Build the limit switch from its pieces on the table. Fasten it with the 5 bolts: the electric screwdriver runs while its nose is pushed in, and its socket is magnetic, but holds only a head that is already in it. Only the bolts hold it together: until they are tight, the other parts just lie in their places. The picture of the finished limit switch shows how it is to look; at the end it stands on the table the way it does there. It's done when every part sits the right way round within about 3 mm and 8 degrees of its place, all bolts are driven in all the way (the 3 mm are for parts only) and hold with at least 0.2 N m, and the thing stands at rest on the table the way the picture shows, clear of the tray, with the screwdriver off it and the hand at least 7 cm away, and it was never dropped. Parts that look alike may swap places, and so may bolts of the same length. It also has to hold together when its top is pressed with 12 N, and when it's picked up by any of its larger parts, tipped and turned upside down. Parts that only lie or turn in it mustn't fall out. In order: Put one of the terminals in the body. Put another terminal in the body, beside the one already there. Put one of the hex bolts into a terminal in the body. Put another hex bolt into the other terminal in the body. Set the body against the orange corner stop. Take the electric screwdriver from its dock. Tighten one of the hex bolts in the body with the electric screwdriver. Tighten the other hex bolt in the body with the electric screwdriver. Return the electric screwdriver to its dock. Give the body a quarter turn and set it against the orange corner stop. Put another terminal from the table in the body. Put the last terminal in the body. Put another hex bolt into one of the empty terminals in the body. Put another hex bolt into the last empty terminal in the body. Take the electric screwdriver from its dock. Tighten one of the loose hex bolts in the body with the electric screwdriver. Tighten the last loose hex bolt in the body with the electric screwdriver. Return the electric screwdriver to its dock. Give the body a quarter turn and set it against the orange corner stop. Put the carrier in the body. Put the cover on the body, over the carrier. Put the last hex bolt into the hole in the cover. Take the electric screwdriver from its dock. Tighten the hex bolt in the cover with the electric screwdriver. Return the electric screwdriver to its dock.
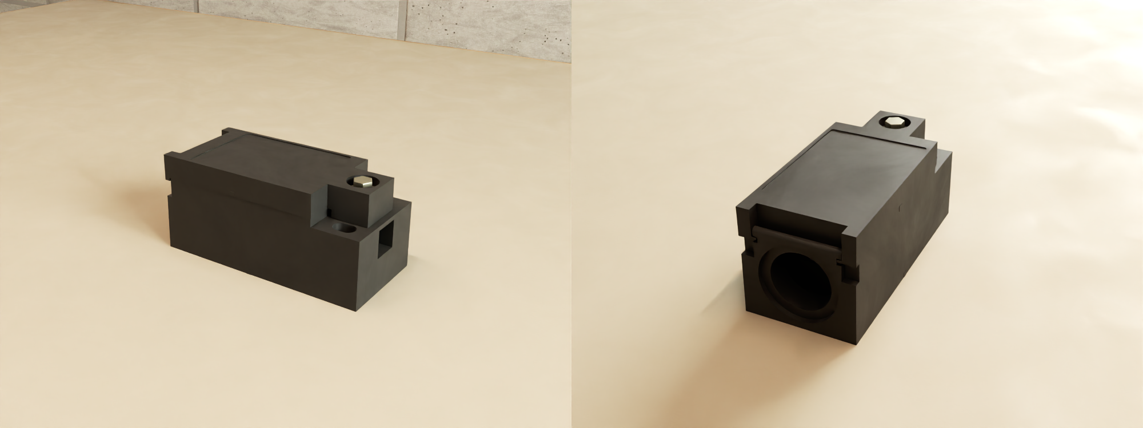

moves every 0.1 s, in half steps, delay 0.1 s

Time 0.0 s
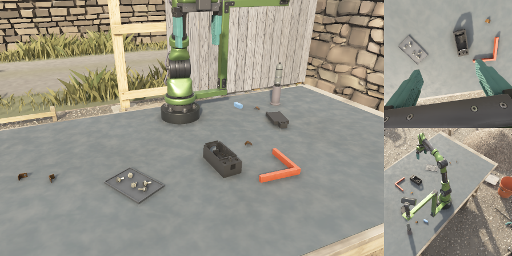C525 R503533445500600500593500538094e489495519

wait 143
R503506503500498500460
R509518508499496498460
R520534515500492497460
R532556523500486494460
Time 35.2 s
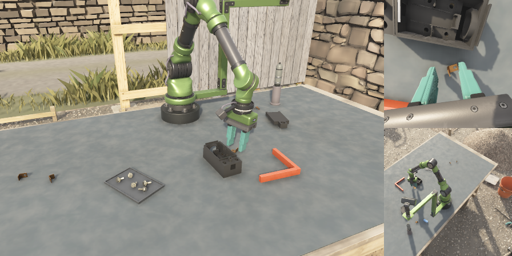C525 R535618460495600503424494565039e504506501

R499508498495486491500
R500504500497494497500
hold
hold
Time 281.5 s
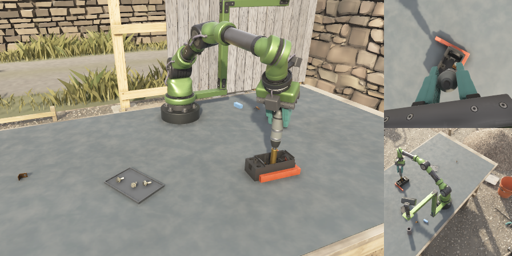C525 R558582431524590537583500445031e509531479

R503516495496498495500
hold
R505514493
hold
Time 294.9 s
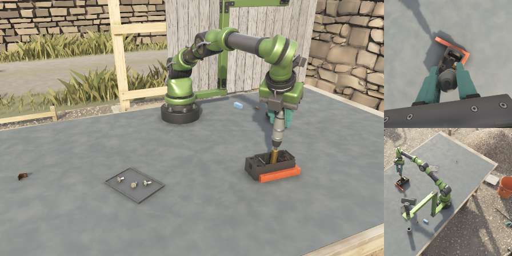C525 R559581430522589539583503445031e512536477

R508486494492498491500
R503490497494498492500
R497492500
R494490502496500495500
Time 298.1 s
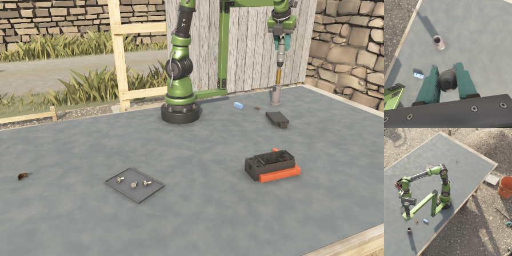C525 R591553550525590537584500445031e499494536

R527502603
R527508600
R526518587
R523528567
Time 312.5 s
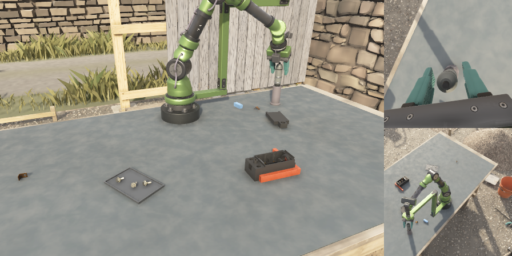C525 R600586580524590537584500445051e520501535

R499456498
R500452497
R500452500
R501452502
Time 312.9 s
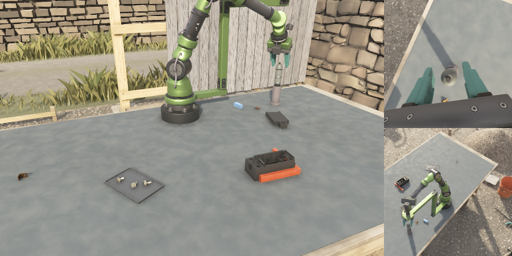C525 R599578580525589537584500445051e516499536

R501452502
R500454494500498500500
R494460471496492498500
R483468446493484495530
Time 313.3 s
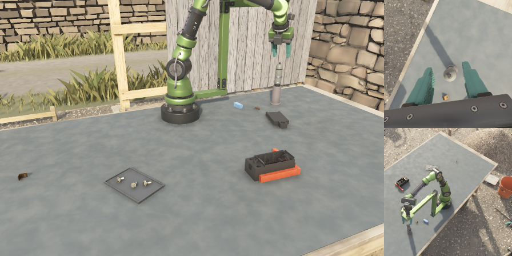C525 R599566579524590537584499446051e513497537

R475486424489476493500
R471504407488472492500
R469514398485468492500
R469516398485464492500
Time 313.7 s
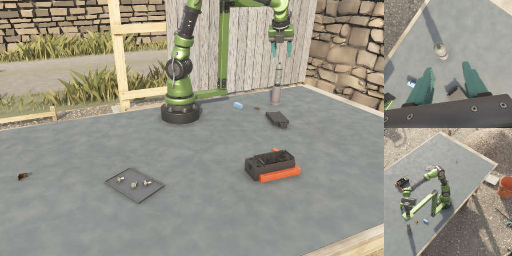C525 R594564561523591534592491463057e506495535

R470520402485460492500
R471524404482456491500
R471526404482454491500
R473526403482452491500
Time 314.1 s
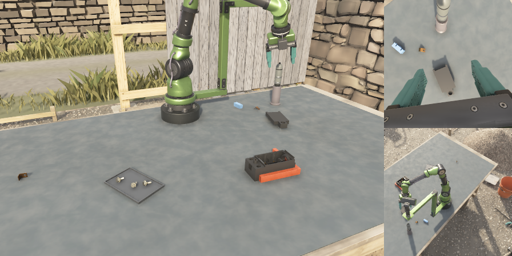C525 R588569540520593530598481494081e502494533

R472526401482450491500
R469528404481448493500
R467528405481448493500e498506470
R470526405482446494500
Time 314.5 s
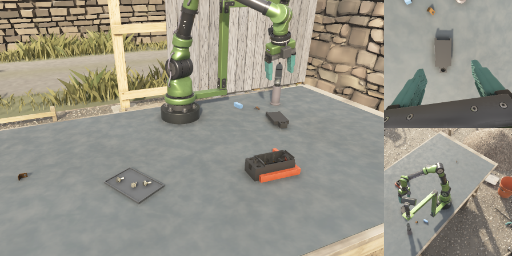C525 R582574521516596525593477528081e502495529

R471528404482446494500
R471528404483446496500
R473528403483444496500
R473526403486444496500
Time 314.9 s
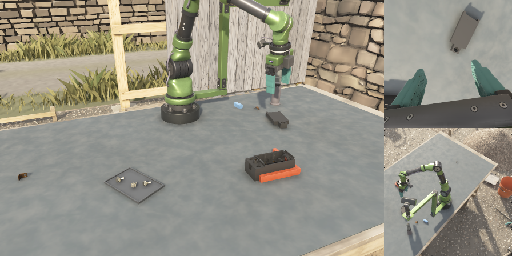C525 R575580498511598517570480569081e502497521

R473526403487446497500
R473526403486448499500
R474530404486448499500
R474532404487450500500
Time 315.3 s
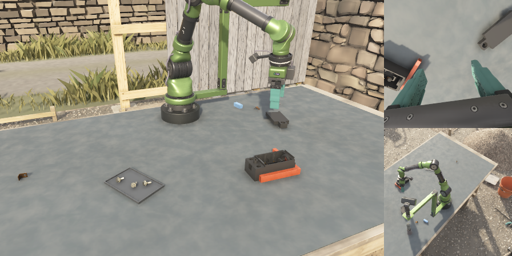C525 R569586477507599511536487592081e504501511

R471534404488452502500
R468534406490454501500
R468536409490456501500
R469540411491460502500
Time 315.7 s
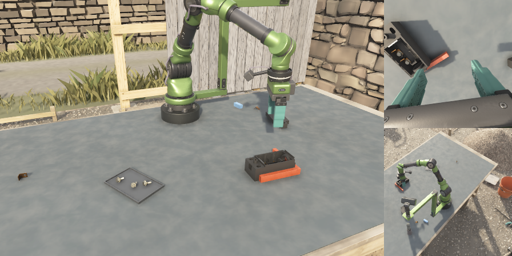C525 R563594456504600506502494600081e504507500

R474542413493464504500
R479542419494468502500
R483542433496476501500
R487542451496482501500
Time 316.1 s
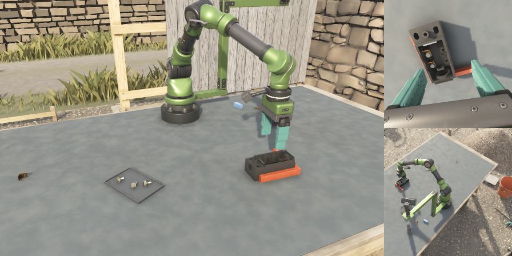C525 R557603438501600502476498597081e505516489

R494536474496488501500
R498528488
R500516497
hold
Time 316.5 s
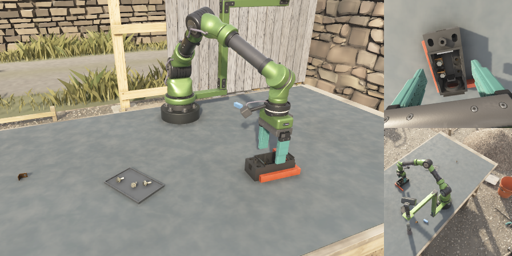C525 R556610433500600500469500595081e506522484

hold
R500500500500498500500
hold
R500500500500500500500
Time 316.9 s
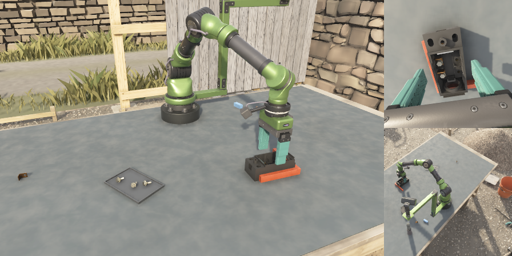C525 R556610433500600500468500595081e506522484

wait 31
R500506500
R498516501
R497522503
R497524500
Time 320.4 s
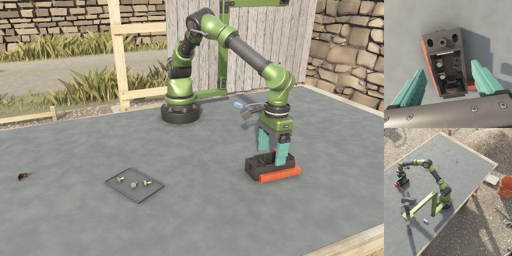C525 R556612433500600500468500595081e506522483

R499522498
R502520499
R501514502
R500506500
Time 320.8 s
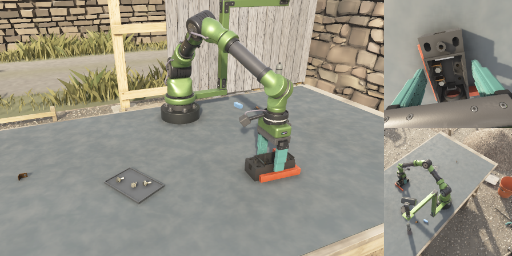C525 R556616433500600500468500595081e506524482

hold
R500498500500500500460
R500498500500500500460
R500500500500500500460
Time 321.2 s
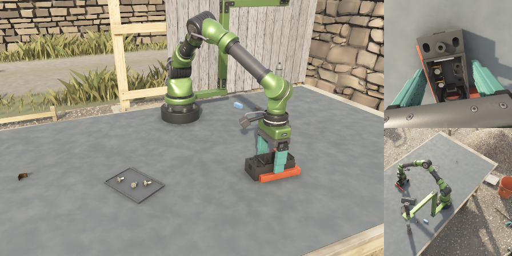C525 R556617433500600500468500595081e506525482

hold
hold
R500500500500500500460
R500500500500500500490
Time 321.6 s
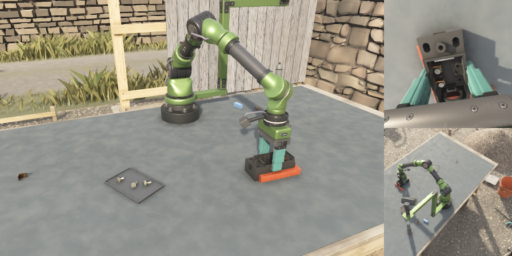C525 R556617433500600500468500595060e506525482

R500500500500500500490
R500500500500500500490
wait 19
R500496500
R500484500
R502468499500504500500
R503460500500516500500
R504462505500532500500
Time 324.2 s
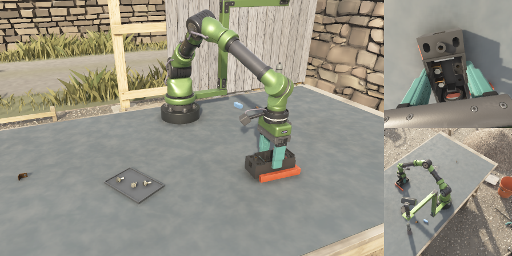C525 R556614433500600500469500595060e506523483

R507470512497556497500
R505482522499570498500
R506488523500574500500
R506492523501576502500
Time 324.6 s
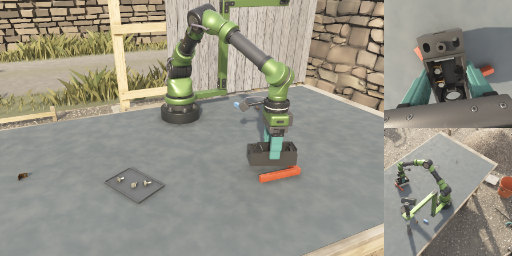C525 R557608436500600499506500600060e507519487

R508496525500576500500
R508500522500576500500e509488516
R508502522500578500500
R506504523500576500500
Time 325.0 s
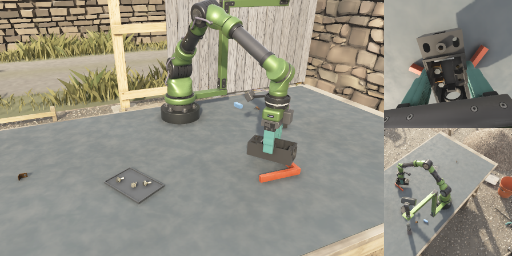C525 R558607441500600500559500581060e510516491

R507508520500570500500
R507516515502560499500
R506524508502540499500
R506528500500522500500
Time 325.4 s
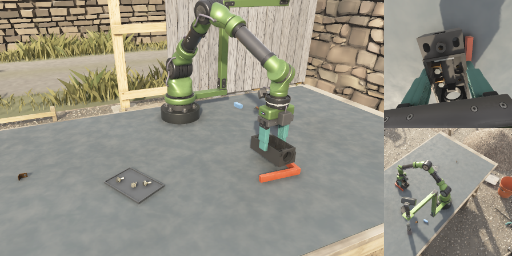C525 R560610445500600500591500541060e513514495

R504526499
R504522499
R502512499500500500500
hold
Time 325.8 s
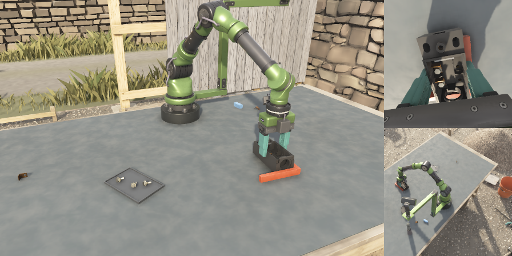C525 R561615445500600500595500532060e515517493

hold
hold
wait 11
R503502500
R503506500
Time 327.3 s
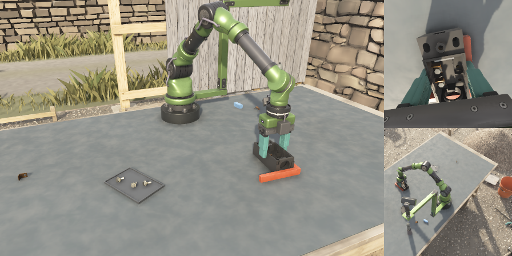C525 R561616445500600500595500532060e515517493

R504506499
R506504498500500500516
R506502498
hold
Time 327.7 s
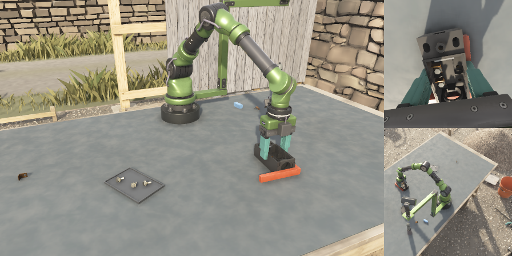C525 R562617445500600500595500532060e516518492

hold
hold
hold
hold
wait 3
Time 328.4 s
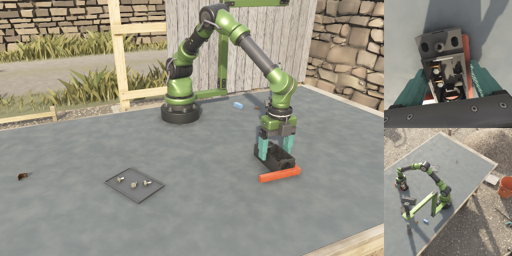C525 R562617444500600500595500532076e516519492

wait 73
R500492500
R500478500
R500464500
R500454503
R503454519500496500460
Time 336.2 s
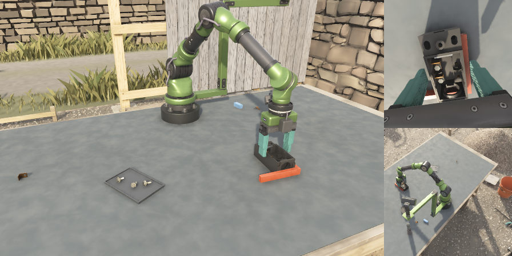C525 R562613444500600500595500532076e515517493

R508456550500492500460
R512464579501488502460
R515476592501486502460
R517488598500484500469
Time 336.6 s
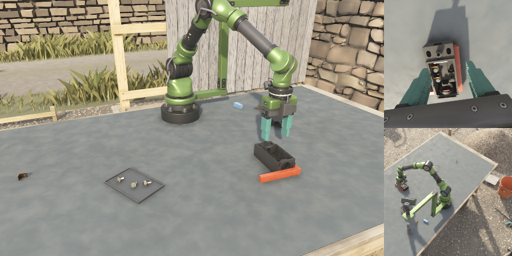C525 R563604454500600500593500537056e513510501

R520494601500482500500
R520498601500480500500
R521502603500478500500
R521504603501478502500
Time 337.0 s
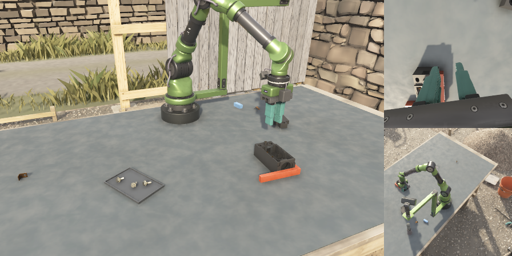C525 R567602476500600499587500549025e512503512

R518504605501478502500
R514506603502478499500
R509506604502478499500
R508506603500478500500
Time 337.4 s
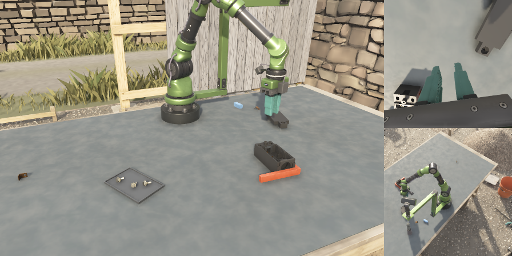C525 R571603498500600500578500563025e511500520

R507508604500478500500
R504510604501480502500
R504512601501480502500
R504512601500480500500
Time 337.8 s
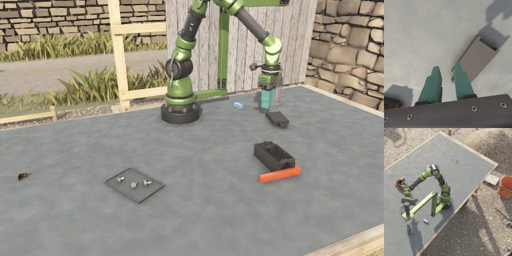C525 R573605521500600499567500575025e512498526

R501514601502482499500
R501520601502482499500
R503526600501484502500
R505530590500488500500
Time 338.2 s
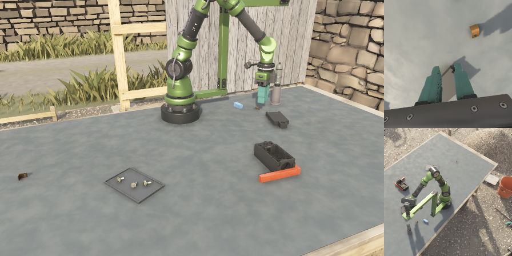C525 R573608543500600500555500583025e516499531

R504532570500490500500
R502534546502492499500
R502532522
R501524507500498500500
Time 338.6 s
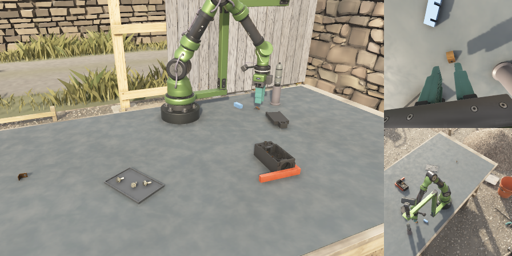C525 R574615558500600500549500587025e524503535

R501512502
hold
hold
hold
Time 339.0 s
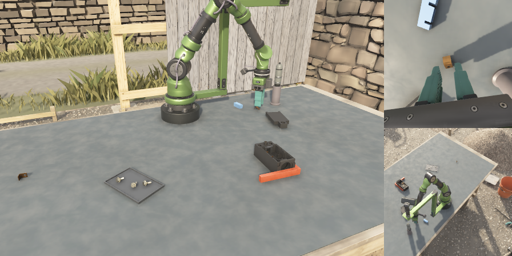C525 R574618559500600500548500588025e526504536

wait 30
R500500500500498500500
R501506502500494500500e507504489
R501512502502490499500
R501518502
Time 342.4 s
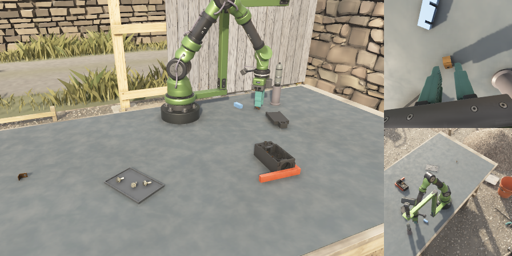C525 R574619560500600500545500589025e527504535

R500518500500496500500
R500518500
R500514500
R500508500
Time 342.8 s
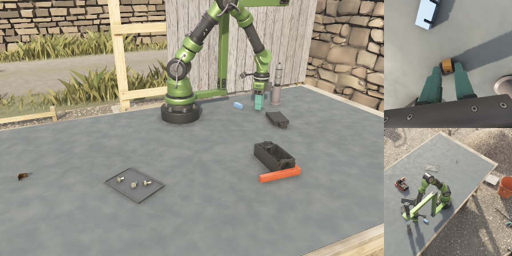C525 R574623560500600500543500590025e529506534

hold
hold
R500500500500500500475
hold
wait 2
